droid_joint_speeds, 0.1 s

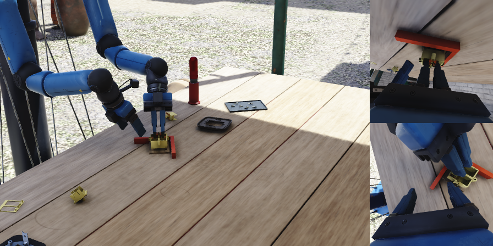R joints 0 11 92 30 -96 106, 525 -105 60, 9 49 -87, 98 -18 0, 79. L joints -20 18 77 27 -59 -40, 609 -73 60, 39 -56 -73, 81 59 -2, 15. Torso joints 662. Base. Camera 1517 -1319 740, -50 77 -39, 84 54 -2

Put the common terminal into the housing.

[0.00, 0.00, 0.00, 0.00, 0.00, 0.00, 0.16, 0.00, 0.00, 0.00, 0.00, 0.00, 0.00, 1.00, 0.000, 0.000, 0.000, 0.00]
